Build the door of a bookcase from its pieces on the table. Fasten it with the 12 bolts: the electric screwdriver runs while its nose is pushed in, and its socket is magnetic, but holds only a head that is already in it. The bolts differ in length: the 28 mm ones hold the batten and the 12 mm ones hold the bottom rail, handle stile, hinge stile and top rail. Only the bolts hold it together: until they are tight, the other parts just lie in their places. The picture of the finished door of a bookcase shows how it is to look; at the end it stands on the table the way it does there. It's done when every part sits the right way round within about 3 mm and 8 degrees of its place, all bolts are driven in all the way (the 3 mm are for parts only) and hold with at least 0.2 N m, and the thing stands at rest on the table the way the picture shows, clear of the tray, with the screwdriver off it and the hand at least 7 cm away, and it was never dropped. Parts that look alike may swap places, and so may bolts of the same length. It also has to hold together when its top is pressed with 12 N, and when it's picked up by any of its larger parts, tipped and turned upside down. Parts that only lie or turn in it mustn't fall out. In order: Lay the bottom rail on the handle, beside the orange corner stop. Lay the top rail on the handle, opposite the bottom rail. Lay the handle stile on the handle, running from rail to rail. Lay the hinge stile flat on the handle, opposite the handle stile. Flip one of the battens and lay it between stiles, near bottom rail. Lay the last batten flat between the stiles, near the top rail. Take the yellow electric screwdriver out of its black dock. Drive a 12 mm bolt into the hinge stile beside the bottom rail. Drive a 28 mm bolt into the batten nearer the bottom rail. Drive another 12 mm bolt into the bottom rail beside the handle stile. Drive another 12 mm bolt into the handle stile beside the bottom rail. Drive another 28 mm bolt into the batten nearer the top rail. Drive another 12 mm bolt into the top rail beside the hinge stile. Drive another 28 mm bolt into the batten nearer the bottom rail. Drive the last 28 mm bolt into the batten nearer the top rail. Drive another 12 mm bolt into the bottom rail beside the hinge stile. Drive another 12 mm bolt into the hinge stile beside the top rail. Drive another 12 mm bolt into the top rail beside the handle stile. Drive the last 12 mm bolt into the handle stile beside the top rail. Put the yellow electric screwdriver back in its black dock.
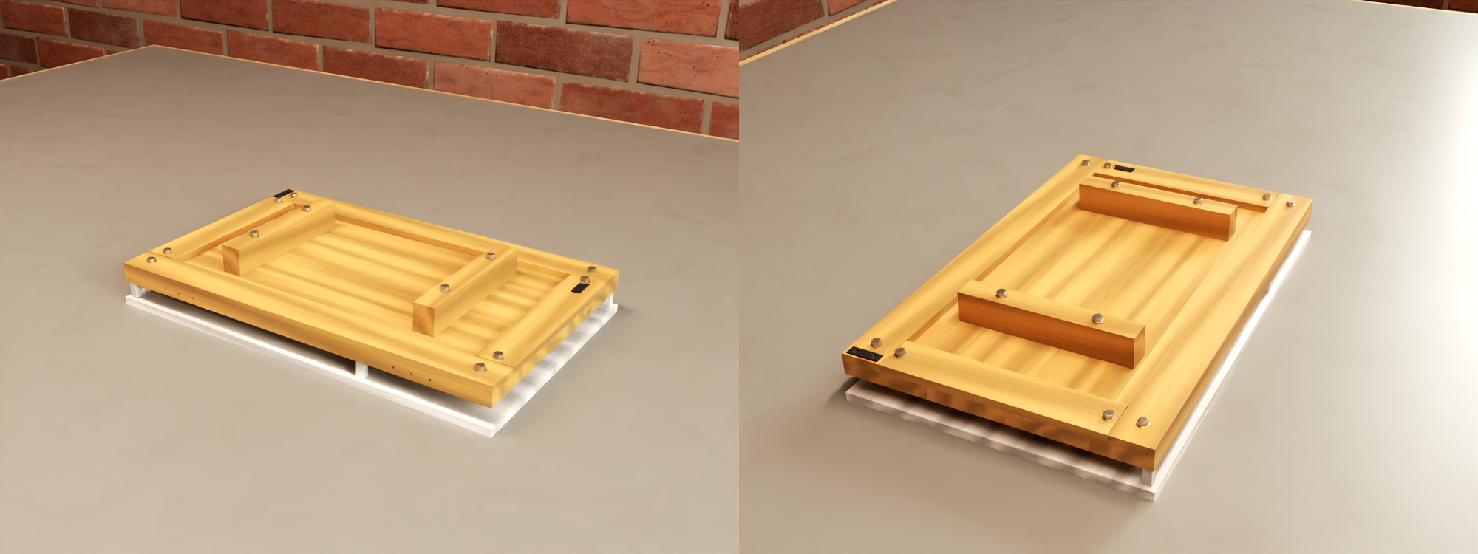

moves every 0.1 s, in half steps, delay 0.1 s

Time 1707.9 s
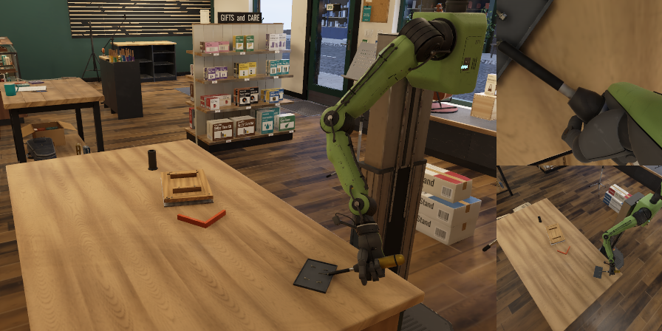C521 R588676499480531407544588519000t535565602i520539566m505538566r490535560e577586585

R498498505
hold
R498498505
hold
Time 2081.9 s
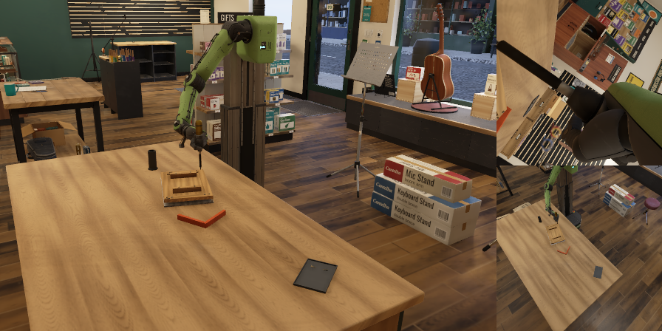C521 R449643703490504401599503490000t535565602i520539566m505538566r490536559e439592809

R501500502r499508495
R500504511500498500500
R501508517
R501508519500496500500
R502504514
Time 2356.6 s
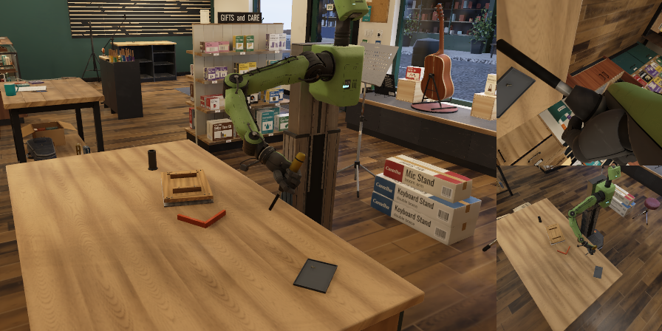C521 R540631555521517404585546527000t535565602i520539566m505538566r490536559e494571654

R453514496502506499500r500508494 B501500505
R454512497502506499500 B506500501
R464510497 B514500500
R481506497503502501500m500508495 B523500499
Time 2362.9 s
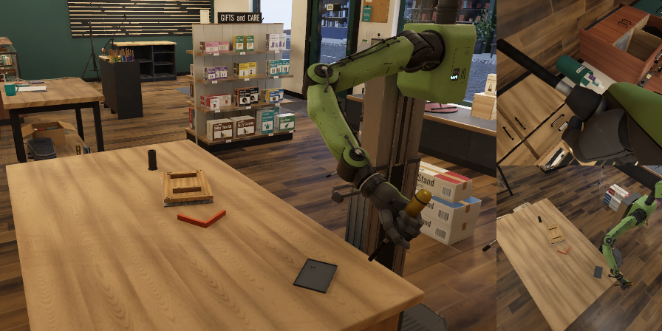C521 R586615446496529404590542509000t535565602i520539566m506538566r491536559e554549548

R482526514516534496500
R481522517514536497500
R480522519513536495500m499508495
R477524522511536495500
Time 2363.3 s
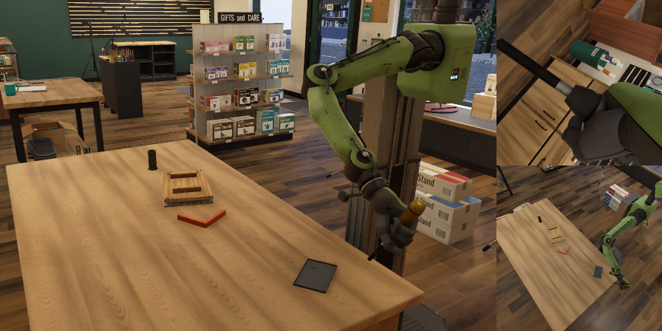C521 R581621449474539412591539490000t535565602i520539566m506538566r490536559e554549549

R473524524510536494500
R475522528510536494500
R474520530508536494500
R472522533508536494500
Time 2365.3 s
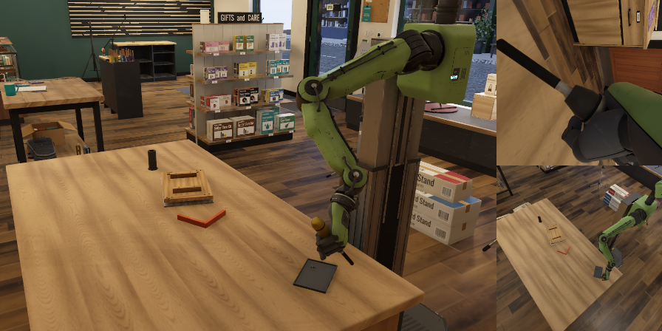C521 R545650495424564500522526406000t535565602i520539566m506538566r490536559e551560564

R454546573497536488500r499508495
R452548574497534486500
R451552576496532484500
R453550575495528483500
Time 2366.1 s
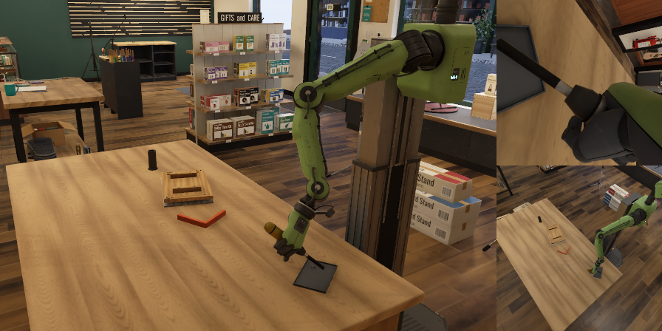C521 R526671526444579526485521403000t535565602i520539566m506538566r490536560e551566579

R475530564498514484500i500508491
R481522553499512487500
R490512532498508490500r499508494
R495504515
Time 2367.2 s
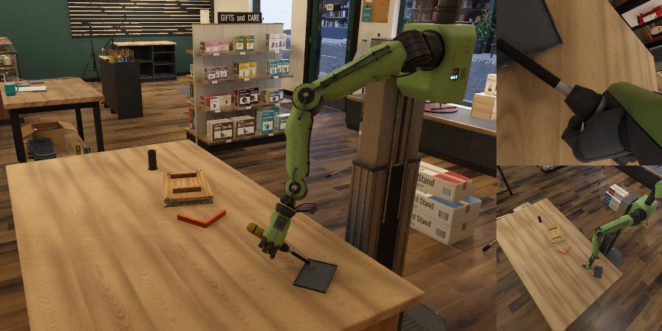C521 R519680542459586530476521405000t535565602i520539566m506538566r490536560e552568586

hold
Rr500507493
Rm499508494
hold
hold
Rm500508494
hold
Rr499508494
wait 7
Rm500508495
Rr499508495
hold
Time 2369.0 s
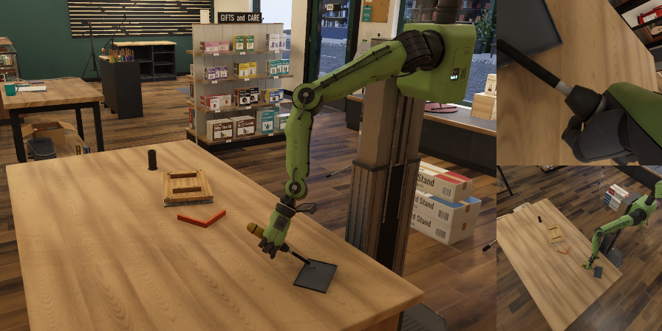C521 R519679542459586530476521405000t535565602i520539566m505538566r490536559e552568586

hold
hold
hold
hold
Rr500508494
hold
hold
Ri501508492
hold
hold
hold
hold
hold
hold
Ri501508491
hold
hold
Rm500508494
Rr499508494
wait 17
Rr499507493
hold
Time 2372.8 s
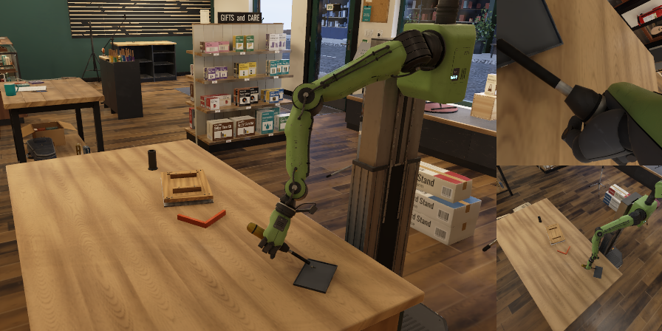C521 R519679542459586530476521405000t535565602i520539566m505538566r490536560e552568586

hold
hold
Rr499508494
hold
hold
Ri500508491
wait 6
Rr500508495
hold
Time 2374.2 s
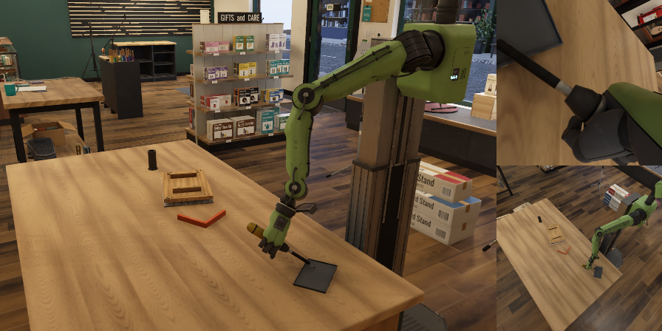C521 R519679542459586530476521405000t535565602i520539566m505538566r490536559e552568586

hold
Ri501508491
hold
Rr499508494
hold
hold
Ri501508492
hold
hold
hold
hold
hold
hold
hold
hold
hold
hold
hold
hold
hold
hold
hold
hold
hold
Ri501508491
hold
hold
hold
hold
hold
hold
hold
hold
hold
hold
hold
hold
hold
hold
hold
hold
hold
hold
Ri500508491
hold
hold
hold
hold
hold
hold
Ri501508491
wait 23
Ri501508491r500508493
hold
hold
hold
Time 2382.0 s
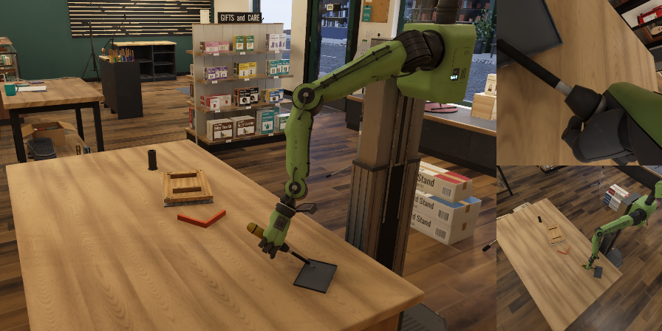C521 R519679542459586530476521405000t535565602i520539566m505538566r491536559e552568586

hold
Rr499508494
hold
Rm500508495
hold
Ri501508492
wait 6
Rr499508495
hold
hold
hold
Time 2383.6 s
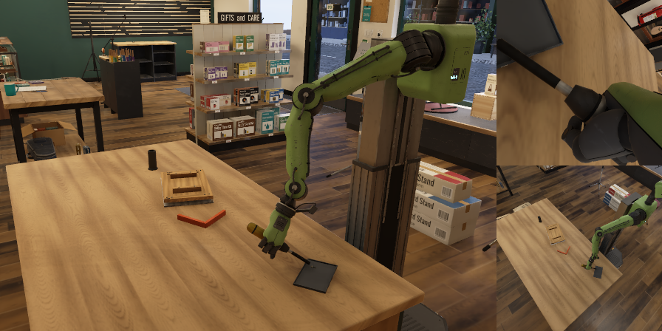C521 R519679542459586530476521405000t535565602i520539566m505538566r490536560e552568586

hold
hold
hold
hold
Rm499508494
Rr499508494
hold
hold
Rm500508494
hold
Ri500508491
hold
hold
Ri501508491
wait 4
Rm501508494r500507493
hold
R501506502
R504516505500502500500m500508494
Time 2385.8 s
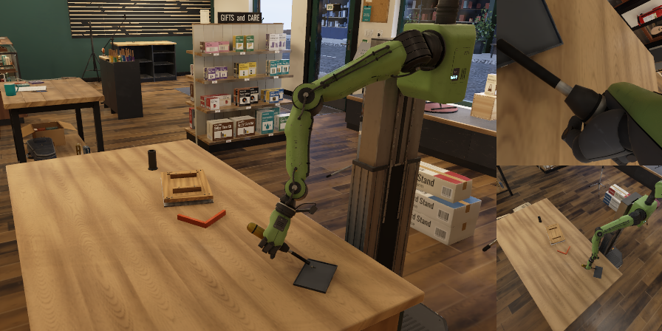C521 R519680542459586530476521405000t535565602i520539566m506538566r491535559e552568586

R507516506
R507506501r499508494
R506500498
R507498495
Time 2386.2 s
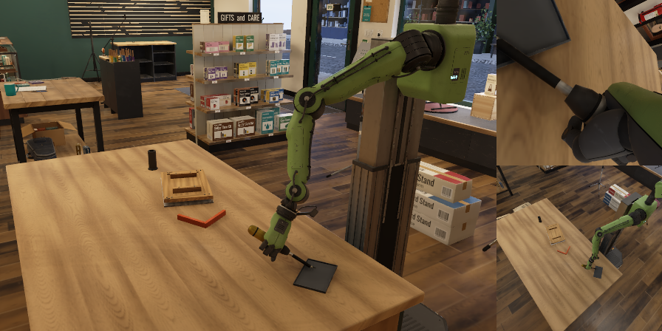C521 R520682543459586531475522406000t535565602i520539566m506538565r490535559e554571587

R507498497
Rm499508495
R504500500
hold
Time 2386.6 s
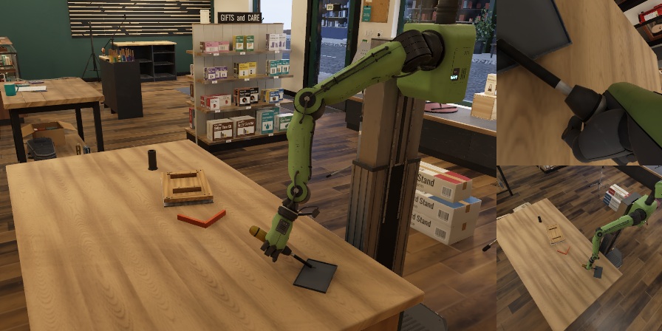C521 R521683543459586530475522406000t535565602i520539566m505538566r490536559e554572587

R504500498
R502500499r499508494
R504500500498504501500
R507500506498506501500
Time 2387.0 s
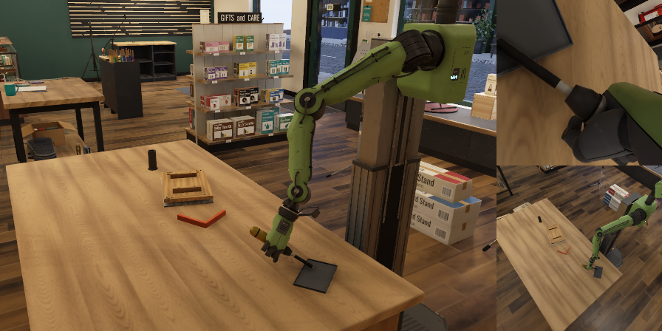C521 R522683543460586530475521406000t535565602i520539566m505538566r490536559e554572587

R507500508498508501500
R506500510498508501500
R508498510498508501500r500508494
R508498510501508502500
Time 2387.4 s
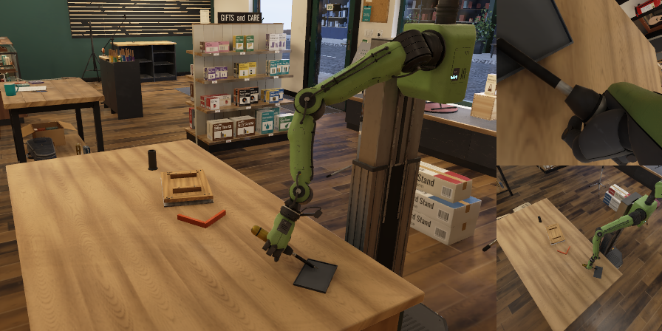C521 R523683545462587532469521407000t535565602i520539566m505538566r490536559e554572588

R513498510499508503500
R513498512498510501500m500508494
R512498513498510501500
R511498511499510503500
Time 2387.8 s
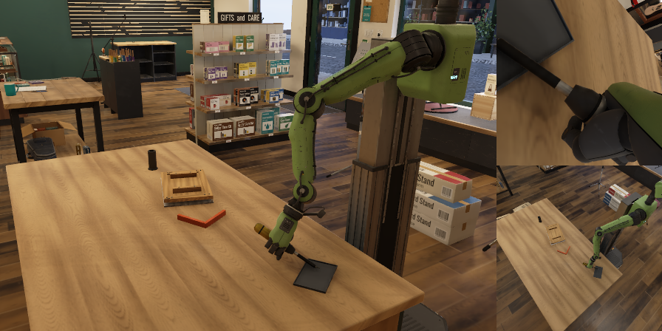C521 R526683547464587534463520409000t535565602i520539566m505538566r491536560e554572589

R510498504
R511498500
R507498497i501508492
R504498498
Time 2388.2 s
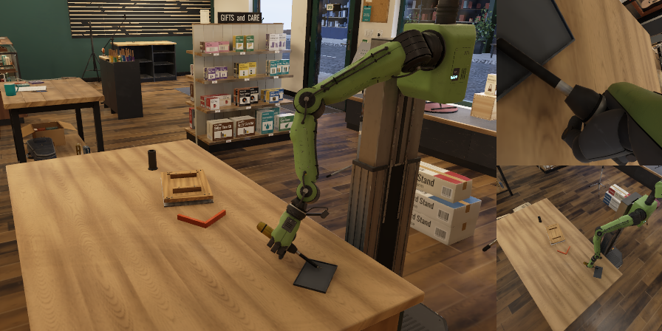C521 R528683548465587535460519411000t535565602i520539566m505538566r491536560e554572590

Rr499508494
hold
hold
hold
hold
Rm501508494
hold
hold
hold
hold
Rm499508495
hold
hold
hold
Rm500508494
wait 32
Rr499507493
hold
hold
hold
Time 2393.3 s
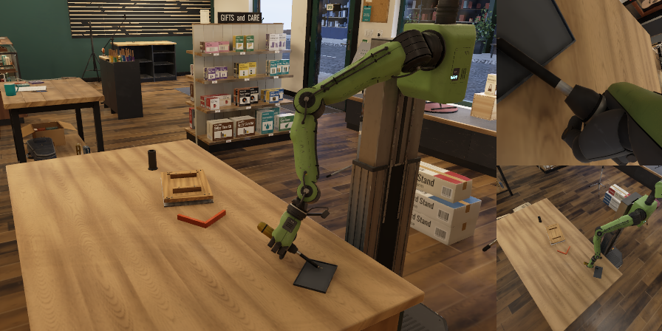C521 R528683548465587535460520410000t535565602i520539566m505538566r490536559e554572590

hold
hold
hold
Rr500508494
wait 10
Ri500508492
hold
hold
hold
Rr499508494
hold
hold
hold
hold
hold
Ri501508491
hold
hold
hold
hold
hold
hold
hold
Ri501508492
hold
hold
R505498502501502502500
R508496503501504502500
R511498506499506503500
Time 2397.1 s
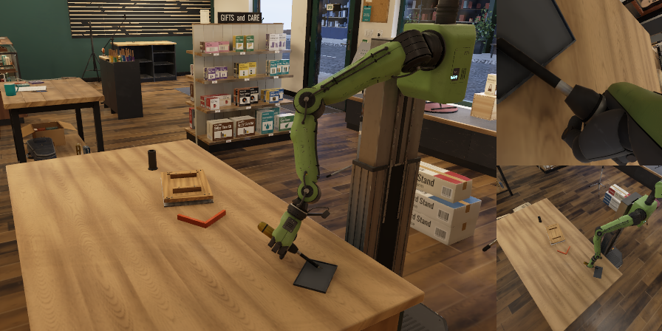C521 R528683548465587535459519411000t535565602i520539566m505538566r490536560e554572590

R511498506499508503500
R511498506498506501500
R509498507500506500500
R510500504500506500500
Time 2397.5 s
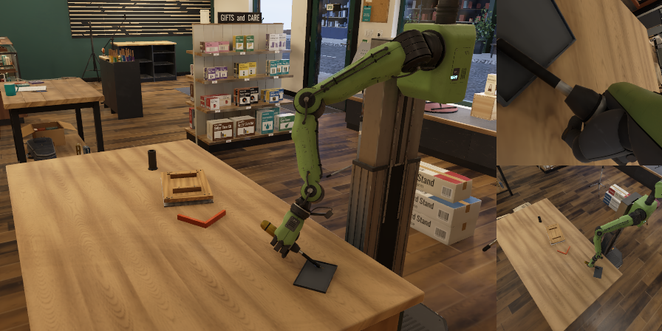C521 R530683550466587536455519413000t535565602i520539566m505538566r490536560e554572591

R512500504r499507493
R511498500501504502500
R510498498501502502500
R513498495
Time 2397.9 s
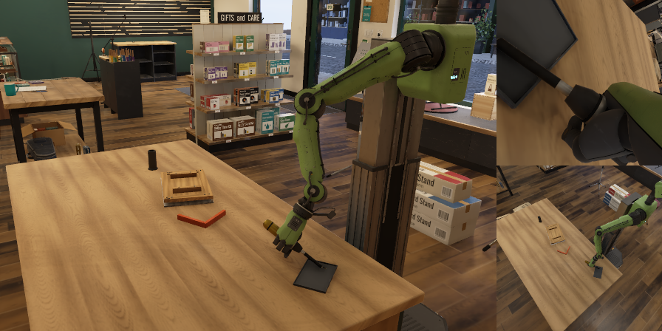C521 R533683550467587537452518414000t535565602i520539566m505538566r490536559e555573592

R511498495
R507498495
hold
hold
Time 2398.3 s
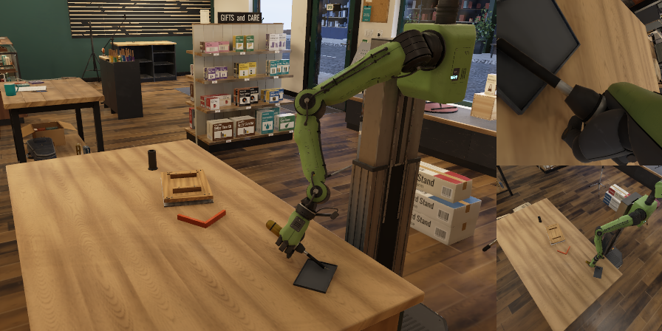C521 R534683549467587537452518414000t535565602i520539566m505538566r490536559e555573592

hold
hold
hold
Rr500508494
hold
hold
Ri501508491
hold
hold
hold
hold
hold
hold
hold
hold
hold
hold
hold
hold
hold
Rr499508494
hold
hold
hold
hold
hold
hold
hold
hold
Ri501508492
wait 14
Ri500508492
hold
hold
hold
hold
hold
hold
hold
hold
Rr499507493
Ri501508491
hold
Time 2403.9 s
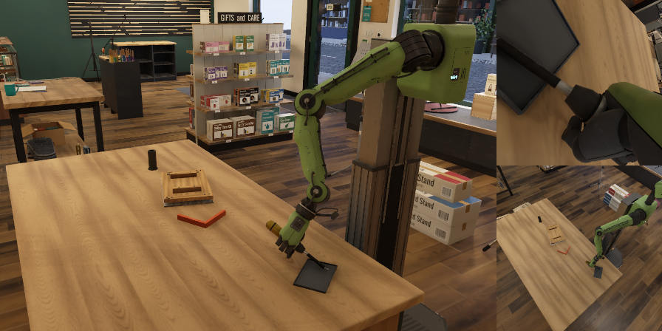C521 R534683549467587537452518414000t535565602i520539566m505538566r490536560e555573592

hold
hold
Ri501508492
hold
hold
hold
hold
Rr500508494
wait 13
Rr499508494
hold
hold
hold
hold
hold
hold
R503498501
R505498502500502500500
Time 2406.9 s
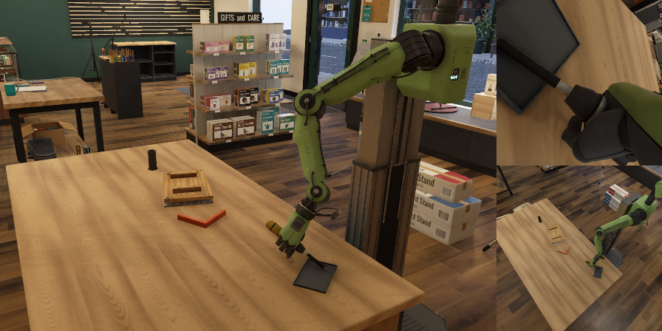C521 R534683549467587537452518414000t535565602i520539566m505538566r490536560e555573592

R508498503500504500500m501508494
R510498503501504502500
R513498501501504502500
R513498501m500508494
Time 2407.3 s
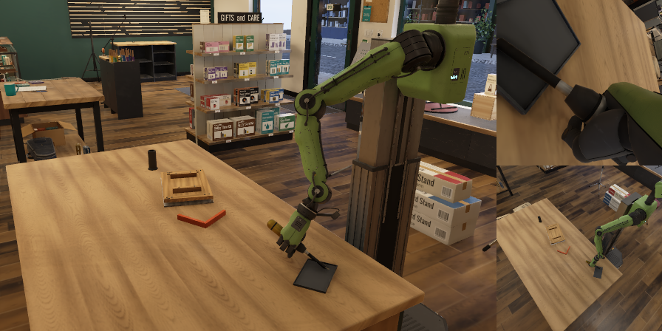C521 R536683550468587537450518415000t535565602i520539566m506538566r490536560e555574592

R512498502500502500500
R510498498
R509498496
R509498496m499508494
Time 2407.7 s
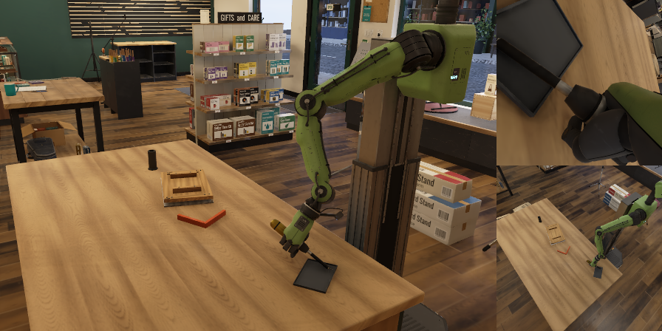C521 R538683550468587538449518416000t535565602i520539566m506538566r490536560e555574592

R506498493500496500500
R501498491502492499500
R497498493
R500498496
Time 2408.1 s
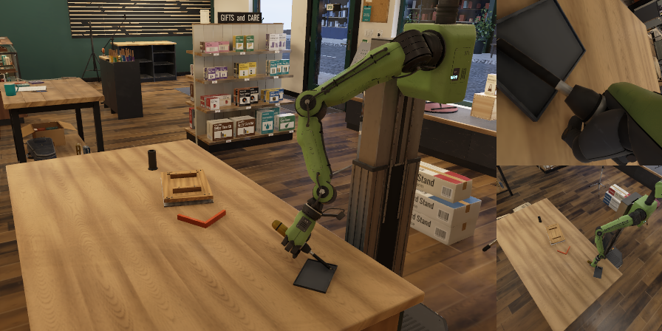C521 R539683549467587537451519415000t535565602i520539566m505538566r490536560e556574592

hold
hold
R503496497501500502500
R503494497
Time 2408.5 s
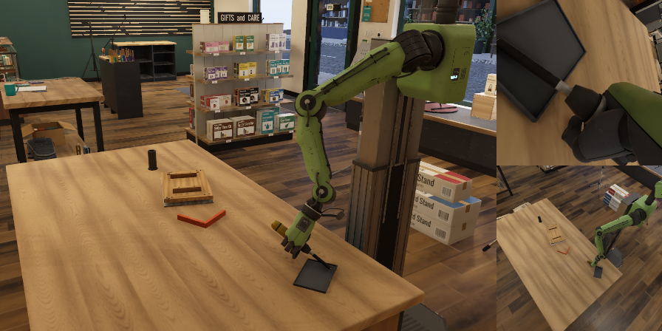C521 R539683549467587537452519414000t535565602i520539566m505538566r490536560e556574592

hold
R502494499m500508494
hold
R500494500
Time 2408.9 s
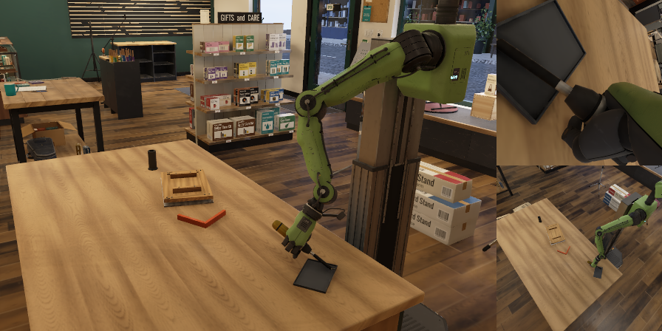C521 R539682548467587537452519414000t535565602i520539566m505538566r490536560e556574592

R498494501
R498492501
R496488502497498499500
R496482502
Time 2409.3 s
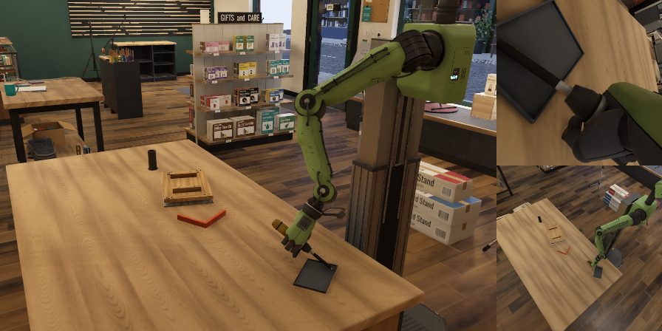C521 R539682548466586537452518414000t535565602i520539566m505538566r490536560e555573592

R496476502
R496472502498500501500
R498480501
hold
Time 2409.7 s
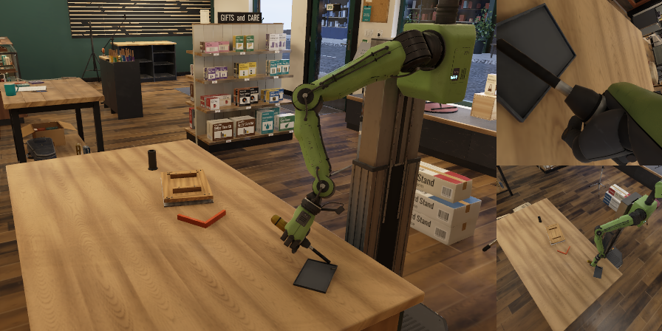C521 R538677548466587536453517413000t535565602i520539566m505538566r490536560e552568590

R503498501500500500500
hold
hold
hold
hold
hold
hold
hold
hold
hold
hold
hold
hold
hold
hold
hold
Rm501508494
Ri501508491
hold
Rm500508494
hold
hold
hold
Rm499508494
hold
hold
hold
hold
hold
hold
hold
hold
hold
hold
hold
Rm500508494
hold
Ri500508491
hold
hold
hold
hold
Ri501508491
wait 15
Ri501508491
hold
hold
hold
hold
Rm501508495
hold
hold
Rm500508494
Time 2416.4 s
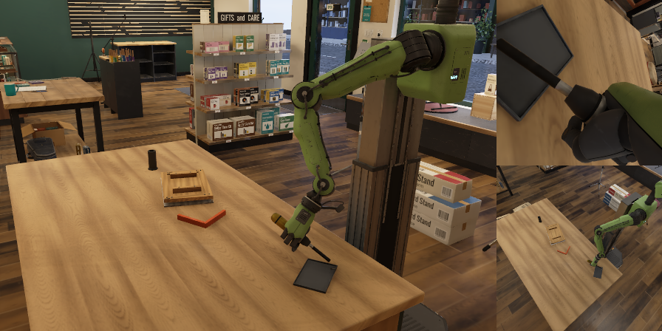C521 R538677549466587536453517413000t535565602i520539566m505538566r490536560e551567590

hold
hold
hold
Rm499508494
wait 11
Rm500508494
hold
Rr500508493
hold
hold
hold
hold
hold
hold
hold
Rr499508494
hold
hold
hold
hold
hold
hold
hold
Rm500508495
hold
hold
hold
hold
